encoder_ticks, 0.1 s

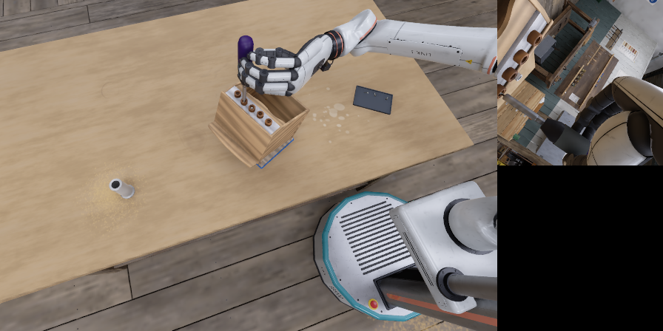R joints -26 30 86 72 85 128, 613 553 350, 51 86 -2, -86 51 -3, 30, tips 22 38 176, 30 89 178, 6 89 177, -18 88 172, -39 88 155. Torso joints 415. Base. Camera 198 706 838, 32 -14 -94, -32 -95 3
1750,2390,3026,2872,3011,3503,30,22,38,176,30,89,178,6,89,177,-18,88,172,-39,88,155,415,0,0,2048

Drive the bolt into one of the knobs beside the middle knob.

1750,2390,3029,2873,3012,3499,15,20,65,169,29,75,174,6,81,174,-18,86,172,-39,88,155,415,0,0,2048
